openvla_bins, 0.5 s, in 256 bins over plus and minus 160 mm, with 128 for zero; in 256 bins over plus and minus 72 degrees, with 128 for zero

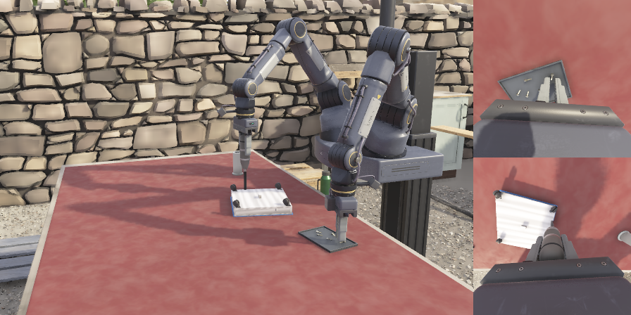R 31 -25 1611, 1 97 23, -39 -21 90, 36. L 287 214 1236, 1 97 24, 7 24 -97, 9. Base. Camera 531, -2 -97 -24

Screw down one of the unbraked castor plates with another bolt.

128 129 128 128 128 128 0 128 135 131 128 134 129 29 128 128 128
